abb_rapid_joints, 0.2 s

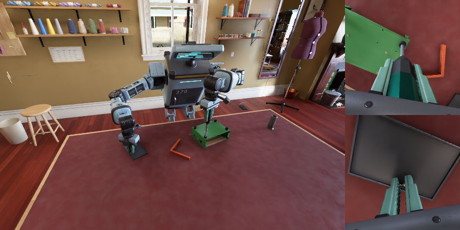R joints 87 65 -58 86 -104 89 -131, 519 -482 19, 0 -1 -100, 53 85 -1, 10. L joints 133 0 -89 60 -80 97 -91, 572 -28 223, 0 0 -100, 48 -88 0, 31. Torso joints 348. Base. Camera 1260 -398 688, -84 20 -51, 23 97 0
T_ROB_R: MoveAbsJ [86.6,65.0,-58.3,85.9,-104.2,89.2,-130.7], vmax, fine, tool0;
T_ROB_R: g_MoveTo 10.0;
T_ROB_L: MoveAbsJ [132.9,0.1,-88.7,60.3,-80.1,97.0,-90.7], vmax, fine, tool0;
T_ROB_L: g_MoveTo 31.2;
Set_torso [348.4];
Set_base [0.0,0.0,0.0];

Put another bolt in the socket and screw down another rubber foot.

T_ROB_R: MoveAbsJ [86.3,64.6,-58.4,85.6,-104.1,88.4,-131.0], vmax, fine, tool0;
T_ROB_R: g_MoveTo 8.2;
T_ROB_L: MoveAbsJ [133.0,0.0,-88.7,60.0,-80.1,97.0,-90.9], vmax, fine, tool0;
T_ROB_L: g_MoveTo 15.2;
Set_base [0.0,-0.1,0.0];
